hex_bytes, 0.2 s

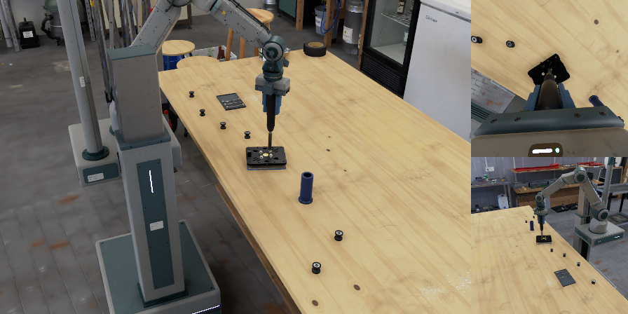R 116 802 1564, -1 100 0, 90 1 -44, 34. Base. Camera 1006, -1 54 84, 100 1 0

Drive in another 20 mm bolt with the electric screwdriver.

800800800800800800C6B800800800
